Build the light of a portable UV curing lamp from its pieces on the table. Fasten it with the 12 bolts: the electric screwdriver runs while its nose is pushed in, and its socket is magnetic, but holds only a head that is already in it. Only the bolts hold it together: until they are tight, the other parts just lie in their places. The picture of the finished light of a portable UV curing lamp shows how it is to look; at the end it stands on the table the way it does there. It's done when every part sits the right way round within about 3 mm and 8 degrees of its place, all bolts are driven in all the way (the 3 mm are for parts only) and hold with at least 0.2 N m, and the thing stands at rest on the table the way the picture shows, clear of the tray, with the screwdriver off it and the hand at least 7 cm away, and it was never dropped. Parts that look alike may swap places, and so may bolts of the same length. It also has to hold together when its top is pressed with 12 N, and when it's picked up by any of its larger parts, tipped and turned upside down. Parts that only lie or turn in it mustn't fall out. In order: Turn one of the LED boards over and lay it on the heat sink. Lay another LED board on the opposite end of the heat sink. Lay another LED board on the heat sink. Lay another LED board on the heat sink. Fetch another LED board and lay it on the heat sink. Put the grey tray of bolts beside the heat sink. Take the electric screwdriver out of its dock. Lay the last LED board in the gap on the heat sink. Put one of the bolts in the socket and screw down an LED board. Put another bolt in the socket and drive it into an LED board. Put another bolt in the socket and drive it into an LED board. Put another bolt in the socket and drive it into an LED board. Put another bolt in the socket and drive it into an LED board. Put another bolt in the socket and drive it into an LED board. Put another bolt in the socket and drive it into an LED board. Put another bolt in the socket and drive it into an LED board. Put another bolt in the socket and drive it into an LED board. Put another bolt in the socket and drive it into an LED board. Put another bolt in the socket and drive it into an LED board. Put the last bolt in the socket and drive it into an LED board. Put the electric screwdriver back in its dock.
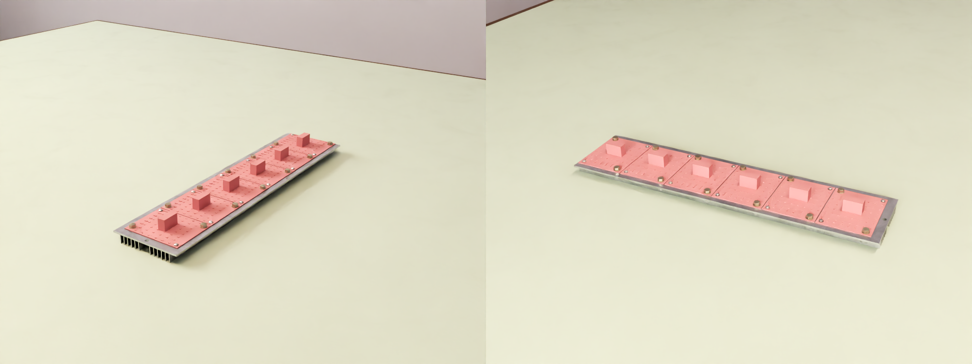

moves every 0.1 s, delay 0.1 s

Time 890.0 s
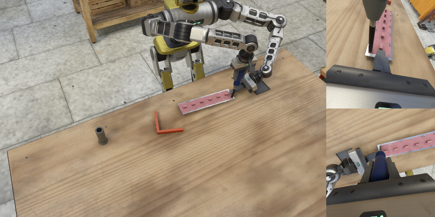C554 R598739470500600500406500467032e527678482 L596775477417546470466500594000e663720556

hold
R500503500
hold
hold
hold
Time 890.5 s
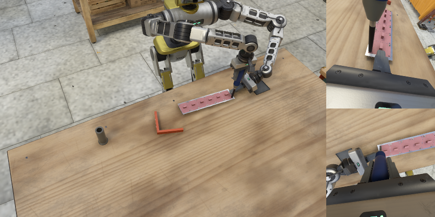C554 R598739470500600500406500466032e527678482 L596775477417546470466500594000e663720556

R500504500
hold
hold
hold
hold
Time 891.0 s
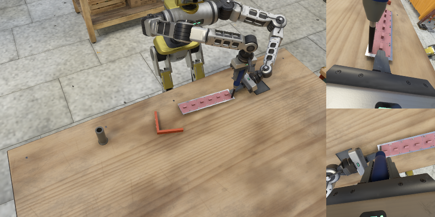C554 R598739471500600500406500466032e527678482 L596775477417546470466500594000e663720556

R501504500
hold
hold
R500504500
hold
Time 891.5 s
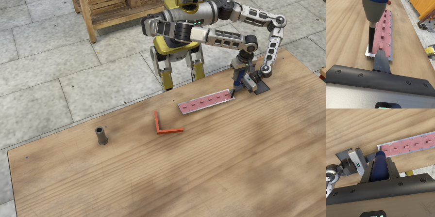C554 R598739471500600500406500466032e527678483 L596775477417546470466500594000e663720556

R500504499
hold
hold
hold
R501504500
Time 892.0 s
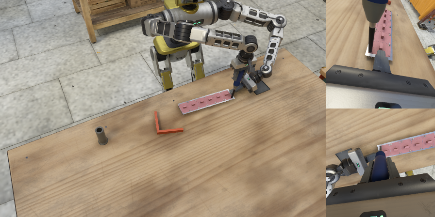C554 R598740470500600500406500466032e527678482 L596775477417546470466500594000e663720556

hold
hold
R500504500
hold
hold
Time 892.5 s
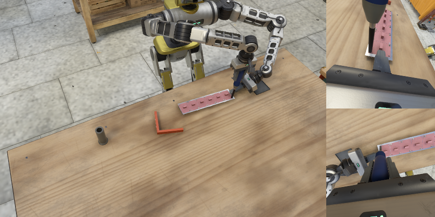C554 R598740471500600500406500466032e527678482 L596775477417546470466500594000e663720556

R500504500
hold
hold
hold
hold
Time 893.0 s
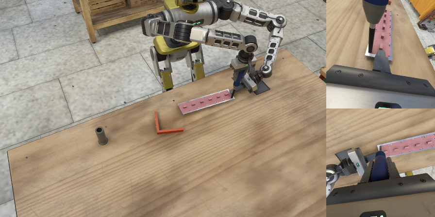C554 R598740471500600500406500466032e527678482 L596775477417546470466500594000e663720556

hold
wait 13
R500502500
R500500500
R500496499
R500492499
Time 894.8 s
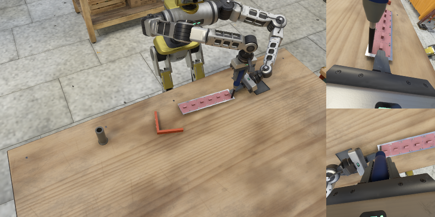C554 R598739471500600500406500466032e527678482 L596775477417546470466500594000e663720556

R500486499
R500482500 L500502501
R500484501 L500499500
R500485500 L500495500
R500488500 L500490500
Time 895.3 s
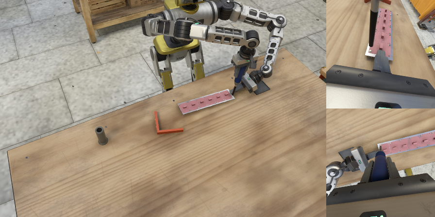C554 R598733470500600500406500466032e527676484 L597775477417546470466500594000e663719556

R500492501 L500488500
L499491499
R500498500 L499493499
hold
hold
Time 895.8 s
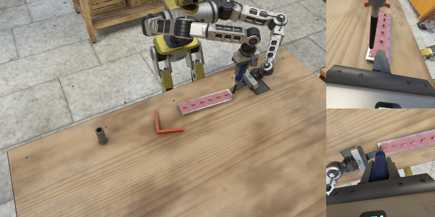C554 R598730471500600500406500466032e527675484 L596770477417547470466500594000e664717557

hold
hold
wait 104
R498498499 L502498502501500498500
R493497498 L505495505502500495500
R484494497 L510490509503500491500
